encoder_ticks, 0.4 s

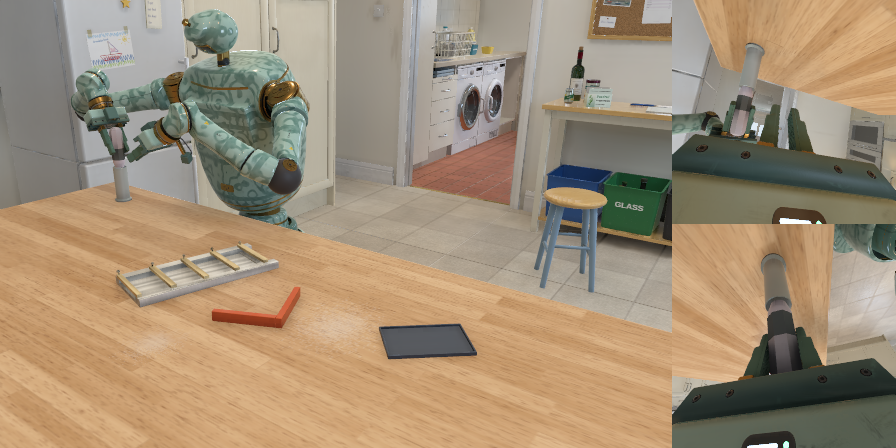R joints 86 51 -55 125 127 -97 16, 465 -119 916, 6 53 -85, -99 11 0, 33. L joints 68 37 -43 121 102 -79 14, 514 28 924, 21 -80 -56, 97 25 1, 13. Torso joints 168. Base. Camera 1435 1389 1286, -76 -56 -33, -60 80 1
3031,2628,1421,3469,3487,942,2231,33,2826,2464,1560,3427,3203,1152,2202,13,168,0,0,2048

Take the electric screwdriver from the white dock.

3069,2621,1418,3458,3524,925,2250,23,2825,2464,1561,3427,3203,1153,2201,13,168,0,0,2048
